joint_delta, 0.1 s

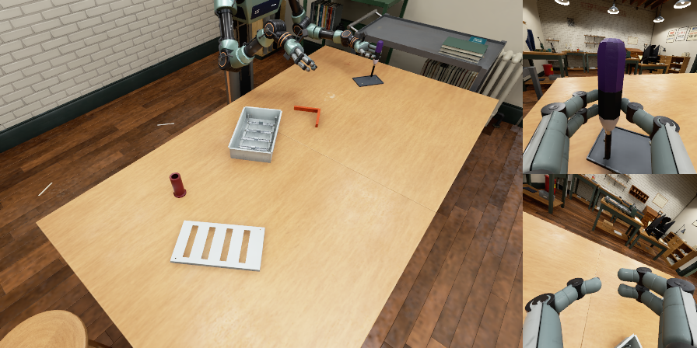R joints 30 29 106 16 -67 73, 701 -400 326, 92 -14 -36, 6 -87 49, 20, tips 0 -19 129, 12 18 131, -12 18 131. L joints 7 19 88 84 -20 25, 677 285 130, 95 -30 -5, -30 -96 -1, 24, tips 0 21 146, 12 -21 146, -12 -20 146. Torso joints 651. Base. Camera 1264 -1341 877, -46 52 -72, 75 66 -1

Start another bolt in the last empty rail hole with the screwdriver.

Rt500501500i500500500m500500500 L494490510436527557485t500477491i500519492m500518493 B500500500
